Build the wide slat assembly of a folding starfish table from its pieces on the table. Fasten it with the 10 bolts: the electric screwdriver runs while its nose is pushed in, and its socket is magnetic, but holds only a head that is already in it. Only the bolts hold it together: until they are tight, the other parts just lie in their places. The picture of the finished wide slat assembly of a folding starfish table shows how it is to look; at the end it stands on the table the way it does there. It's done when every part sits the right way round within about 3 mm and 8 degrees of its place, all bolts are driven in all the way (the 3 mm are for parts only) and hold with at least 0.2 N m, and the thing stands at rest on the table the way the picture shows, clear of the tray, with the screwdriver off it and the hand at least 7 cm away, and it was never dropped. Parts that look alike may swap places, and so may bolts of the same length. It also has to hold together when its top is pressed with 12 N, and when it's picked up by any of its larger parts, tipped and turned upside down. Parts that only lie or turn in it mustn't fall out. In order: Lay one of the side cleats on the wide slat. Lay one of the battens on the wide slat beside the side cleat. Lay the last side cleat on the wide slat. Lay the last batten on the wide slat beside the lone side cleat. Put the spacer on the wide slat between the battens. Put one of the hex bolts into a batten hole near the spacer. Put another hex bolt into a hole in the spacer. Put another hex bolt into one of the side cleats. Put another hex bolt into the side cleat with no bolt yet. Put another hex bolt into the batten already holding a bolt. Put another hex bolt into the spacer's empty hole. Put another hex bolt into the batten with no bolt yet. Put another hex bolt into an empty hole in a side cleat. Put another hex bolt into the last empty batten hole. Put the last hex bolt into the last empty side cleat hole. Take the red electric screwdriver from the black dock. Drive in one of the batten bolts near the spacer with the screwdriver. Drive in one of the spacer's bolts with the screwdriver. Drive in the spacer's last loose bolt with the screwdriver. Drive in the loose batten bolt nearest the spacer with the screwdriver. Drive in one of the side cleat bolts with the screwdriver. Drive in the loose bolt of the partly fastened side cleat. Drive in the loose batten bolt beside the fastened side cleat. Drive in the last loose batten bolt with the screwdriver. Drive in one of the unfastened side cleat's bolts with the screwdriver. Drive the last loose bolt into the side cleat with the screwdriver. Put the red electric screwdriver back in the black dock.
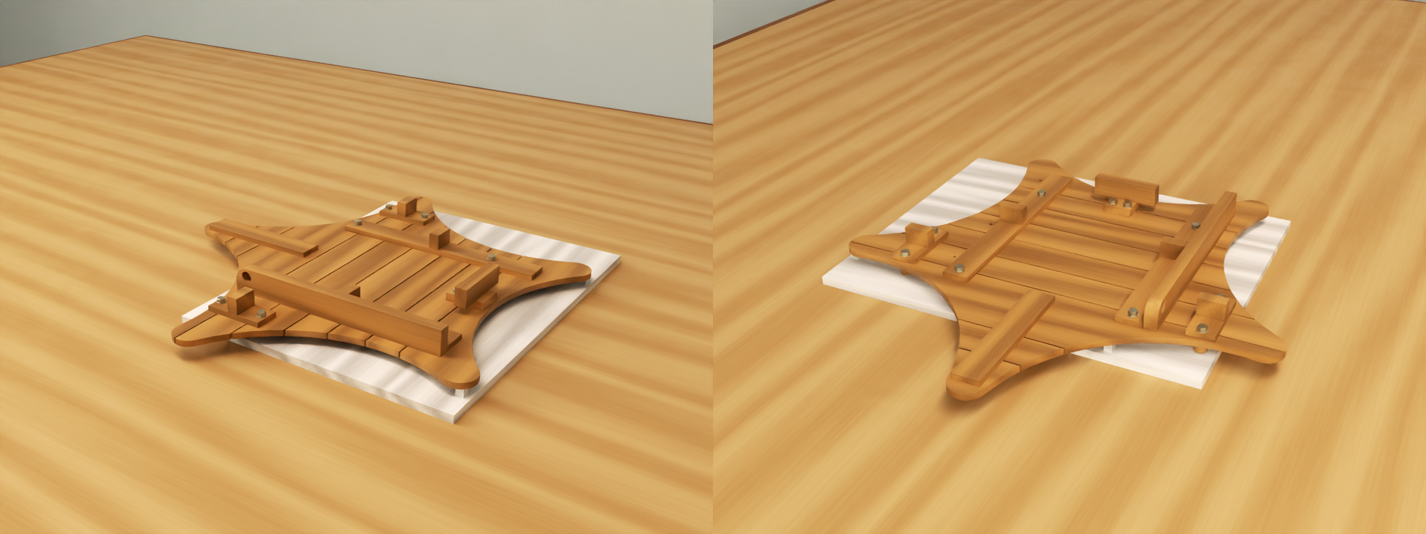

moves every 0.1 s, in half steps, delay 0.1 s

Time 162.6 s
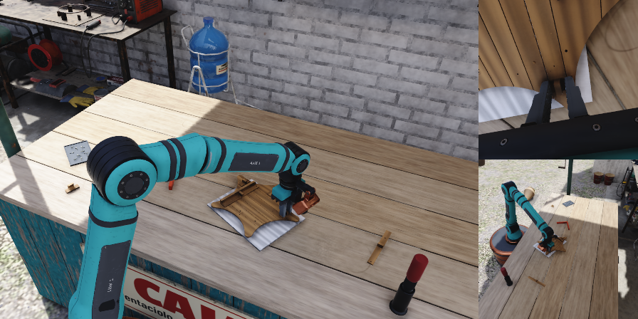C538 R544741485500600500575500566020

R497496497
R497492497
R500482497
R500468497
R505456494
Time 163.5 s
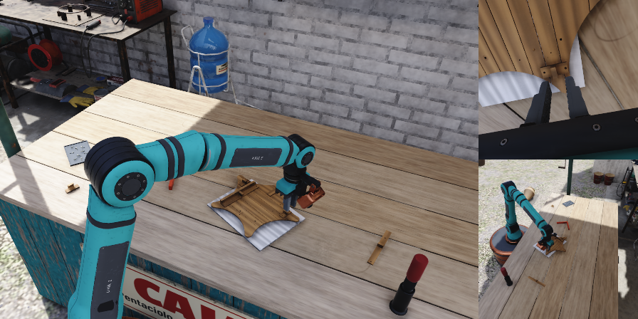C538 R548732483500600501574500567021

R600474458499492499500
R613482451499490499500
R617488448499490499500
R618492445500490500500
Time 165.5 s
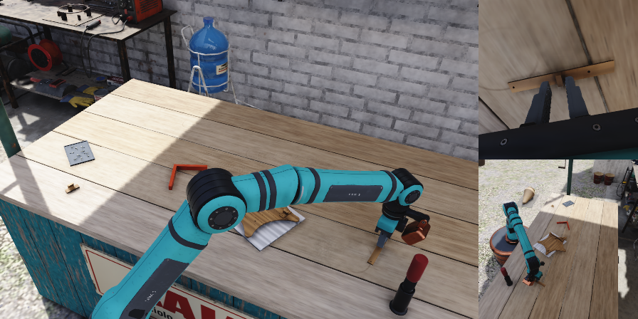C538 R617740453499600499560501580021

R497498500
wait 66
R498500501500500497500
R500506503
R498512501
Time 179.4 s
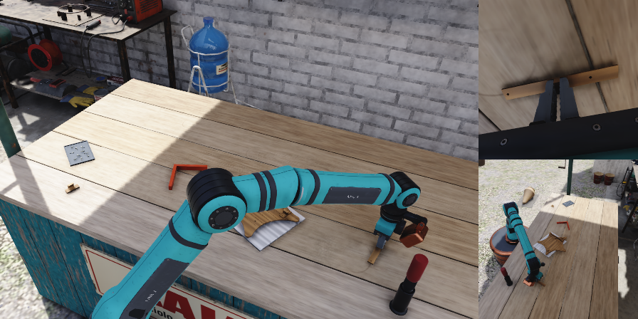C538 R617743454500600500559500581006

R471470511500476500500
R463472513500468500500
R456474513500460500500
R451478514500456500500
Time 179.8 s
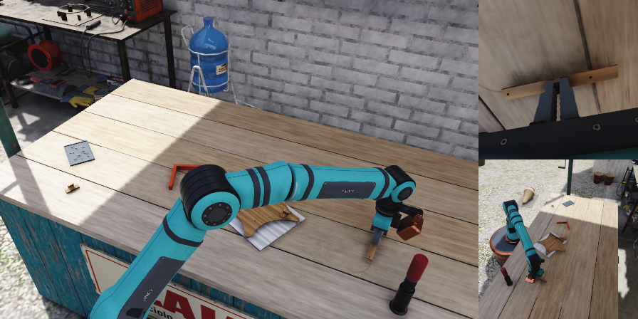C538 R612739456501600500546500589006

R447484515500454500500
R446484515502454499500
R446484515500452500500
R448480513500452500500
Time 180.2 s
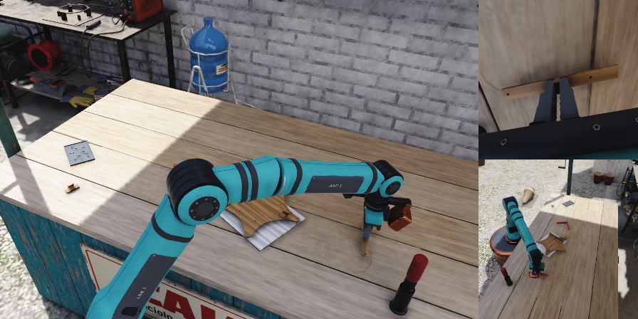C538 R605737458501600500524500597006

R448478513500452500500
R447480513500452500500
R446482516500452500500
R445488516500452500500
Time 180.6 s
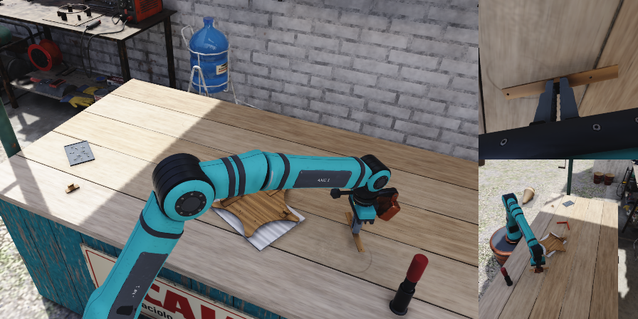C538 R595734461501600500492500600006

R444490516500454502500
R444492516500454502500
R444492516500454500500
R444492515500452500500
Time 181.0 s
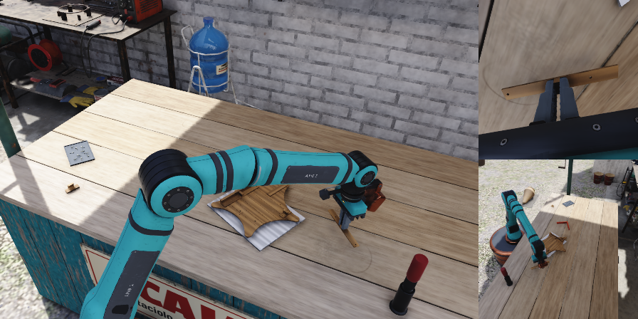C538 R586733464500600500465500594006

R446492515500452500500
R447492516500452500500
R449490519500452500500
R448492520502452501500
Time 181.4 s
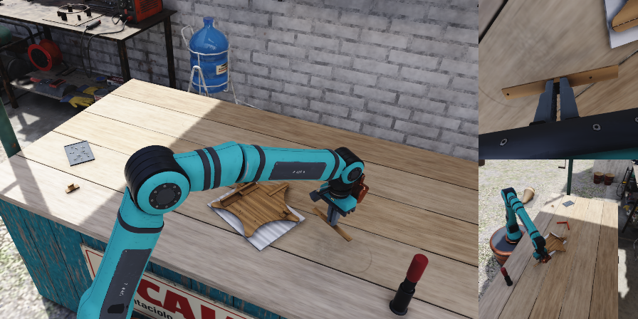C538 R578732467501600500440500580006

R448492517502454501500
R448494517500454500500
R447496519500454500500
R448494519500452500500
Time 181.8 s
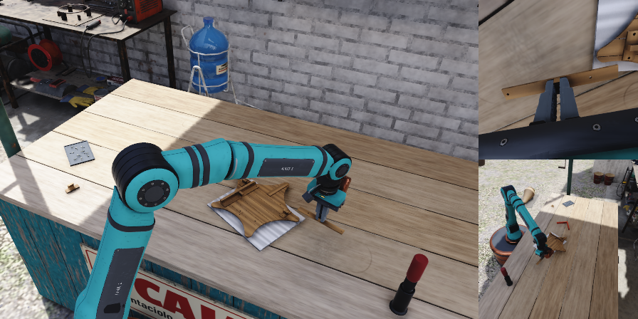C538 R569731470501600501420500560006

R448494517500452500500
R448494515500452500500
R447494516500452500500
R445496514500452500500
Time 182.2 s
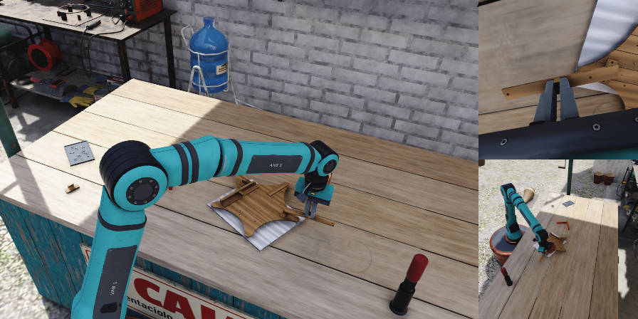C538 R561731473500600501407500536006

R444496515500454500500
R444498515499454502500
R444498515500454502500
R445500515500452502500
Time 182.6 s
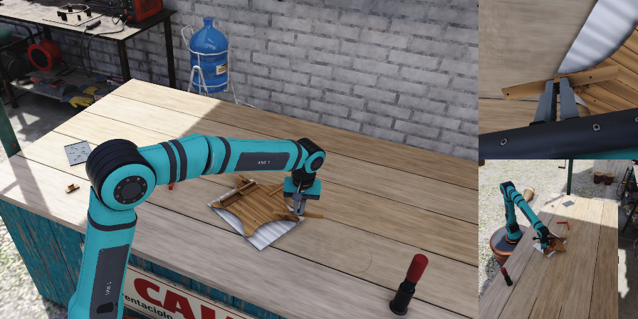C538 R552731475500600501400500508006

R447502515500452500500
R446502515500452500500
R447504513500452500500
R445506513500452500500
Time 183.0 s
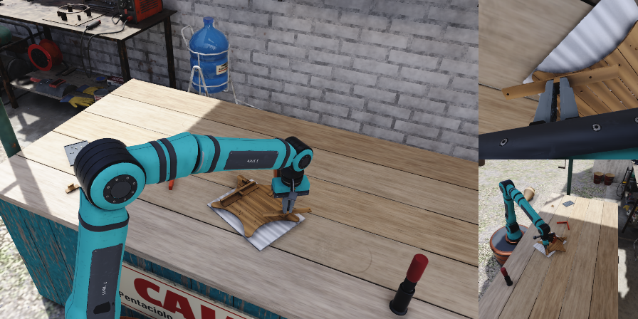C538 R543732478500600501402500480006

R445506514500452500500
R445506514500454500500
R448506516500454500500
R453512515500458500500
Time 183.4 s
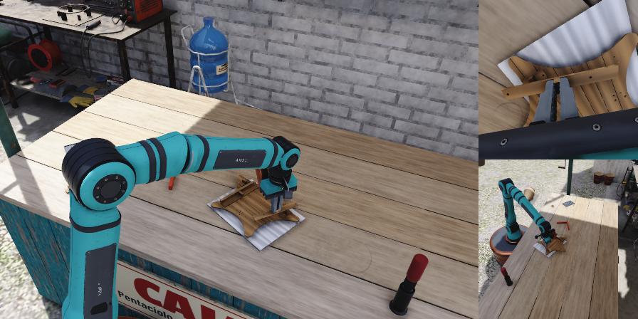C538 R534733481500600500411500454006

R460516514500464500500
R466520511500472500500
R477520508500480500500
R486516504
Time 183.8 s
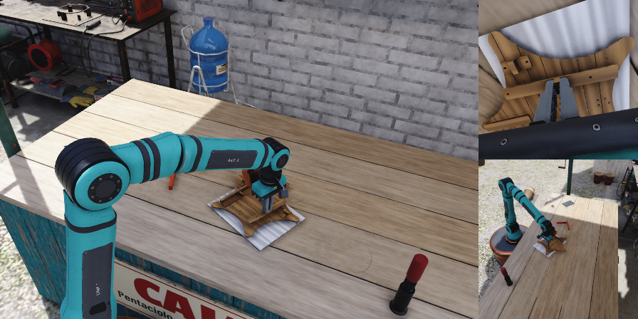C538 R527736483500600500423500436006

R493512502
hold
R498500499
hold
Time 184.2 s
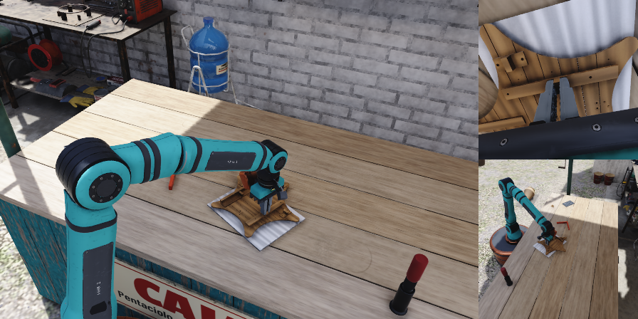C538 R527739483500600500425500434006

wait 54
R497500500500498500500
R497502500
R497506500
R497510500
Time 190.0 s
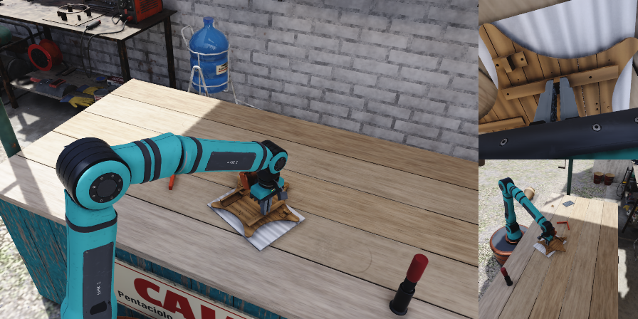C538 R527739483500600500425500433006

R497510500
hold
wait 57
R499502499500500500515
R499502499500500500507
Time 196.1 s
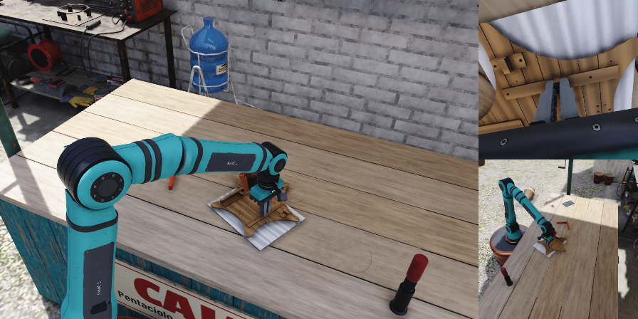C538 R526740483500600500425500433006

hold
hold
R497496500
R497494500
R497488500
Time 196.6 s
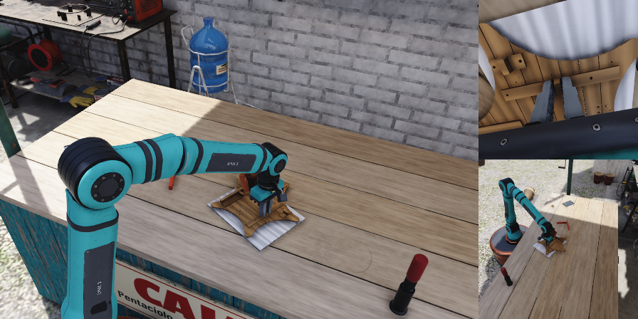C538 R526741483499600500425500433013

R496472502
R492458503
R481444507501500501500
R465440506504500504540
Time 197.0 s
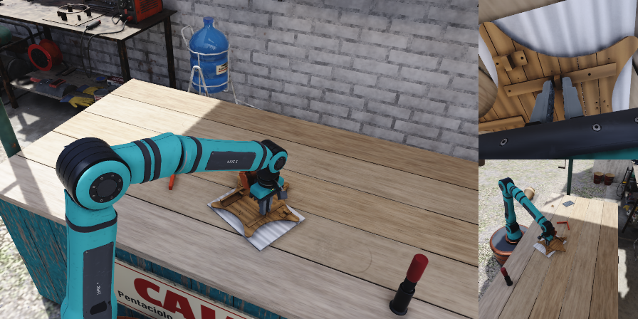C538 R526739484499600500425500433013

R441442512507498507540
R417452515510498509540
R395472518512498511523
R382492517515498513500
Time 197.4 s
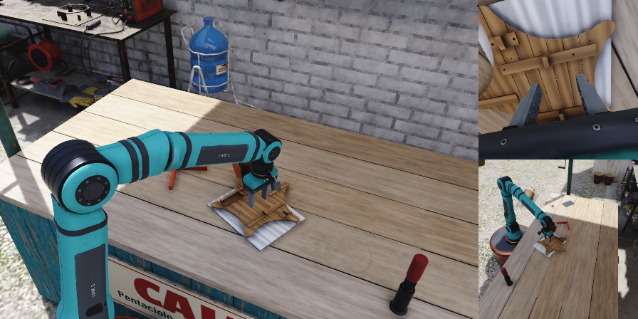C538 R518728486496600504426500433057

R375502519515498513500
R371504520516498515500
R365500520516498515500
R361496518518498516500
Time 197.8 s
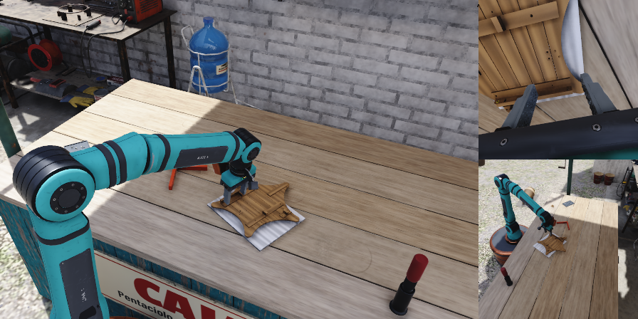C538 R498728489489599512427500432062

R359492519518498516500
R358492520516498515500
R361492523516498515500
R363494522516498515500
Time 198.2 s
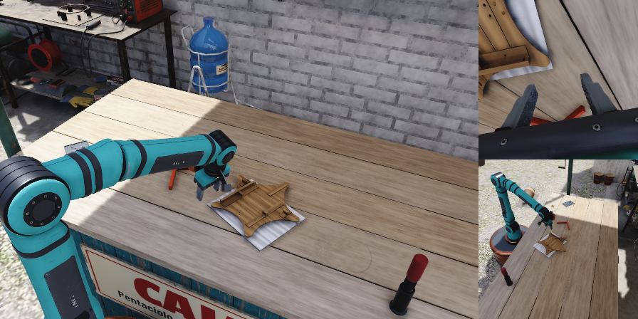C538 R478727492482596520427500431062

R366496519516498518500
R365498517516498518500
R366498519517498517500
R363498518516498515500
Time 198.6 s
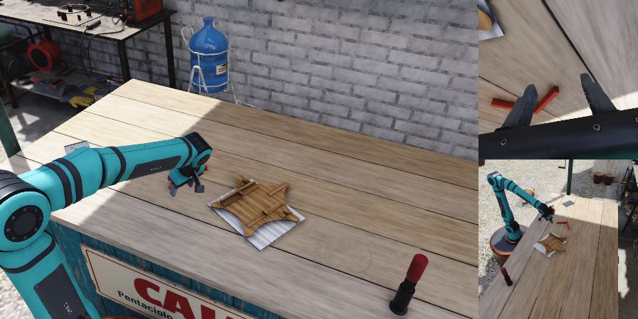C538 R452727496473592529428500430062

R363500518516498515500
R363500518517498517500
R363502517517498517500
R364502521517498517500
